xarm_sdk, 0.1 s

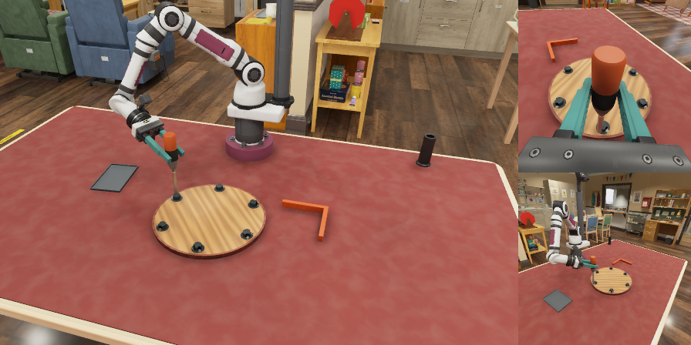R 353 -111 156, 41 84 -37, 90 -44 0, 34. Camera 1225 368 724, -81 -22 -54, -27 96 1
arm.set_servo_cartesian([352.7, -110.6, 156.2, -179.8, -68.4, 63.9])
arm.set_gripper_position(366)

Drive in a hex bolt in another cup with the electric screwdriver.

arm.set_servo_cartesian([352.7, -110.1, 153.7, -179.6, -68.5, 63.8])
arm.set_gripper_position(261)
